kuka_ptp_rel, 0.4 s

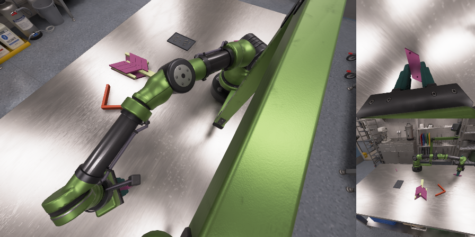R joints -62 74 49 37 -76 97 -1, 151 586 798, 0 0 -100, -87 49 0, 27. Camera 11 450 1282, 21 -34 -92, -85 -52 0

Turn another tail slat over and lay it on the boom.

PTP_REL {A1 11.99, A2 -8.31, A3 1.00, A4 14.13, A5 3.21, A6 -2.66, A7 4.96}
GRIP(19.6)
